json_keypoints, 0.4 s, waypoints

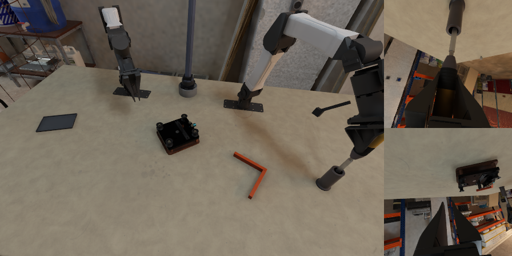R 265 -166 134, 64 45 -62, -59 81 -2, 16. L 447 574 215, 57 43 -70, -59 80 0, 34. Camera 841 160 618, -68 -11 -73, -17 99 1
{"right": {"points": [188.4, -220.7, 208.6, 275.7, -181.1, 134.1, 254.2, -151.8, 133.4]}, "left": {"points": [377.8, 522.6, 299.3, 430.5, 595.4, 215.3, 462.6, 552.0, 215.1]}}

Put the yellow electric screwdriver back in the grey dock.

{"right": {"points": [188.3, -220.7, 208.5, 275.5, -181.1, 134.0, 254.1, -151.8, 133.3]}, "left": {"points": [376.5, 521.7, 256.1, 432.0, 590.4, 171.9, 458.1, 555.0, 171.7]}}
